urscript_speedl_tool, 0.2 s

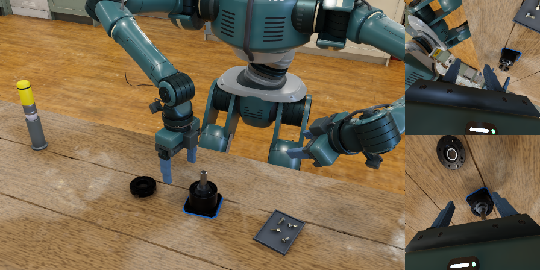R -49 575 737, 1 100 0, 57 -1 82, 86. L 222 478 701, -38 60 70, -65 36 -67, 52. Base. Camera 676, 1 55 84, 100 -1 0

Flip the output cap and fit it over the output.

speedl(in_tool([0.134, -0.044, 0.048, 0.01, -0.02, 0.73]), a=5) # right
rq_move(55) # right
speedl(in_tool([0.000, 0.000, 0.000, 0.00, 0.00, 0.00]), a=5) # left
rq_move(135) # left
set_base([0.000, 0.000, 0.00])
